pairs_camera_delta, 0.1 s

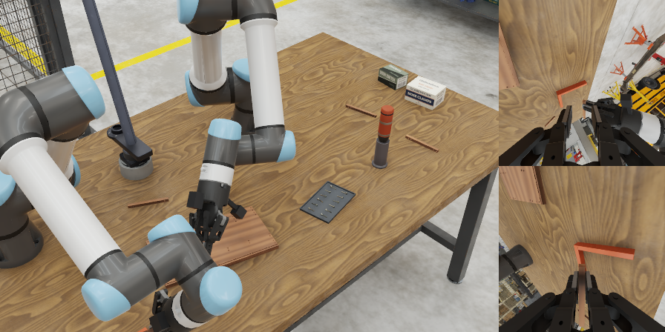R -189 338 1228, -51 44 74, 39 88 -26, 9. L -106 185 1331, -18 97 -16, 60 -2 -80, 30. Camera 1140, -2 -78 -63

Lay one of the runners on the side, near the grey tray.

R: position x=+43 y=-19 z=+23 rotation rx=+2.2 ry=+1.0 rz=+9.9 grip=-9 | L: position x=+0 y=+0 z=+0 rotation rx=+0.0 ry=+0.0 rz=+0.1
